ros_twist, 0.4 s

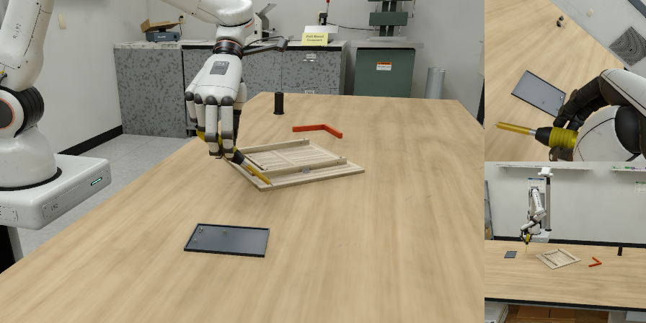R 581 48 896, -1 3 -100, 1 -100 -3, 25, tips 21 44 176, 34 91 178, 9 90 178, -14 61 79, -31 59 72. Base. Camera 858 -742 1167, -28 90 -34, 96 29 -1

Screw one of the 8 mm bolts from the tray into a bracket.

twist: {linear: {x: 0.001, y: 0.147, z: 0.036}, angular: {x: -0.30, y: 0.25, z: 0.56}}
gripper: {position: 0.010}
thumb: {thumb_x: 0.000, thumb_y: 0.000, thumb_z: 0.000}
index: {index_x: 0.000, index_y: 0.000, index_z: 0.000}
middle: {middle_x: 0.000, middle_y: 0.000, middle_z: 0.000}
ring: {ring_x: 0.000, ring_y: 0.000, ring_z: 0.000}
little: {little_x: 0.000, little_y: 0.000, little_z: 0.000}
cmd_vel: {linear: {x: 0.000, y: 0.000}, angular: {z: 0.000}}
